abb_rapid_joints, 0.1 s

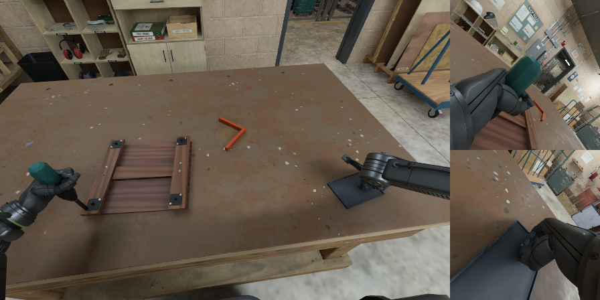R joints 72 79 -109 102 37 -66 116, 421 -510 0, 0 0 -100, 37 -93 0, 0, tips 15 33 90, 16 46 91, 5 37 58, -8 34 52, -18 34 47. L joints -13 27 28 108 111 -55 15, 445 306 184, 26 -97 -2, -96 -26 -5, 0, tips 12 -37 97, 18 -23 95, 6 -33 65, -8 -32 64, -19 -31 62. Torso joints 682. Base. Camera 128 -12 589, 65 -8 -75, -12 -99 0
T_ROB_R: MoveAbsJ [72.1,78.9,-108.5,101.6,36.7,-66.3,116.4], vmax, fine, tool0;
T_ROB_R: g_MoveTo 0.0;
T_ROB_R: Set_thumb [14.7,33.3,89.9];
T_ROB_R: Set_index [15.7,45.6,90.8];
T_ROB_R: Set_middle [5.2,36.6,58.4];
T_ROB_R: Set_ring [-8.1,34.1,52.0];
T_ROB_R: Set_little [-18.1,33.8,46.9];
T_ROB_L: MoveAbsJ [-13.3,27.0,27.7,107.5,111.4,-54.6,14.9], vmax, fine, tool0;
T_ROB_L: g_MoveTo 0.0;
T_ROB_L: Set_thumb [11.6,-37.4,96.6];
T_ROB_L: Set_index [17.7,-23.2,95.1];
T_ROB_L: Set_middle [5.6,-33.3,64.6];
T_ROB_L: Set_ring [-8.2,-32.0,63.7];
T_ROB_L: Set_little [-18.7,-31.1,62.4];
Set_torso [682.0];
Set_base [0.0,0.0,0.0];

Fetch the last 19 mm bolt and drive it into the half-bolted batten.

T_ROB_R: MoveAbsJ [72.0,77.9,-108.0,101.3,38.1,-68.9,118.9], vmax, fine, tool0;
T_ROB_R: Set_thumb [14.7,33.9,89.7];
T_ROB_R: Set_index [15.8,44.8,90.5];
T_ROB_R: Set_middle [5.1,36.7,58.8];
T_ROB_R: Set_ring [-8.1,34.1,51.8];
T_ROB_R: Set_little [-18.0,33.3,47.3];
T_ROB_L: MoveAbsJ [-13.1,26.4,27.7,106.7,112.0,-55.0,14.2], vmax, fine, tool0;
T_ROB_L: Set_thumb [23.2,-56.4,88.1];
T_ROB_L: Set_index [21.4,-5.9,79.3];
T_ROB_L: Set_middle [5.8,-34.2,59.0];
T_ROB_L: Set_ring [-8.7,-33.9,55.0];
T_ROB_L: Set_little [-18.0,-33.2,50.2];
Set_base [0.0,-0.1,0.0];
